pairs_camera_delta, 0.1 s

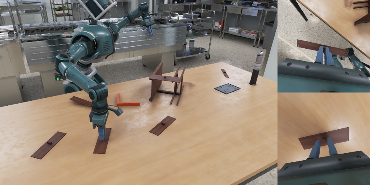R -160 188 945, 0 89 45, -4 45 -89, 26. L 100 -458 1681, 30 92 26, -61 40 -68, 7. Base. Camera 621, 0 -89 -45

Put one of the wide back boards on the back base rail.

R: position x=+0 y=+9 z=+4 | L: position x=+0 y=+0 z=+0 grip=-7 | base forward=+0 left=+0 turn_left=+0.0
